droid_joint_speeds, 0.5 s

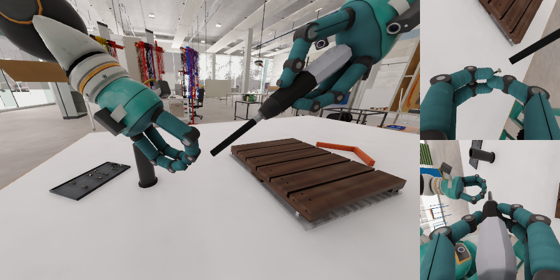R joints 82 95 -57 126 -44 48 -63, 396 -140 233, 0 76 -65, 14 -65 -75, 18, tips 0 -17 143, 12 19 146, -12 18 146. L joints 118 65 -108 125 -78 22 -54, 397 9 120, 0 -64 -77, -59 -62 52, 0, tips 0 4 129, 12 -3 130, -12 -3 129. Torso joints 421. Base. Head -4 20. Camera 194 -7 234, 94 -7 -34, -8 -100 0

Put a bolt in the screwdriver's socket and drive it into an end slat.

[0.00, -0.02, -0.01, 0.01, -0.03, -0.02, 0.03, 0.97, 0.000, 0.000, 0.000, 0.000, 0.000, 0.000, 0.000, 0.000, 0.000, 0.00, -0.01, -0.01, 0.00, -0.02, -0.01, 0.02, 1.00, 0.000, 0.000, 0.000, 0.000, 0.000, 0.000, 0.000, 0.000, 0.000, 0.000, 0.000, 0.000, 0.000, 0.00, 0.00]
